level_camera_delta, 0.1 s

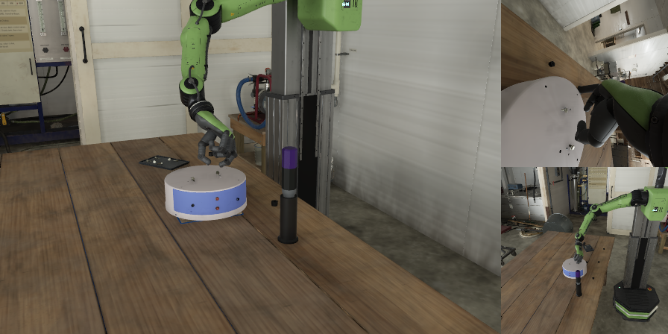R -96 378 1194, -20 81 -55, 94 -1 -35, 12, tips 18 28 111, 17 67 114, 6 43 79, -10 40 68. Base. Camera 508, 0 31 95, 100 1 0

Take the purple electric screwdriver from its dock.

R500500500500500500565t500467514i502535511m498549545r498535550 B500500500
